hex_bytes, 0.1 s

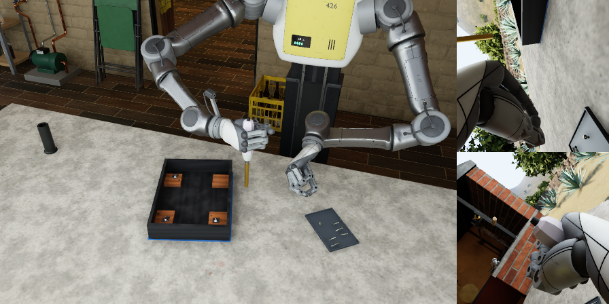R 123 551 846, 100 -4 8, 8 -3 -100, 0, tips 23 66 114, 22 44 69, 6 43 69, -11 40 64. L 238 777 844, 28 54 -79, 93 3 36, 0, tips 19 -45 122, 20 -56 123, 7 -48 70, -11 -46 63. Base. Camera 863, 0 59 81, 100 0 0

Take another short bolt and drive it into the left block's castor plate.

8327FA924881816807FFF80080080080080080080080080080080080084676E7CD91471F88EFE9800800800800800800800800800800800800800800800
